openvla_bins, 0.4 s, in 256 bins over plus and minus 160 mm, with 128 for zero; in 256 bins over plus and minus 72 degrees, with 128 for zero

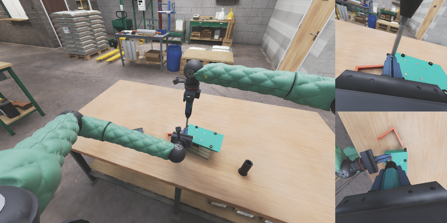R 112 -18 736, 0 78 63, 33 -60 73, 34. L 107 112 829, 32 -40 86, 94 21 -26, 2. Base. Camera 770, 0 -78 -63

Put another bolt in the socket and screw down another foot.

128 128 128 128 128 128 0 127 126 127 129 128 128 11 128 128 128
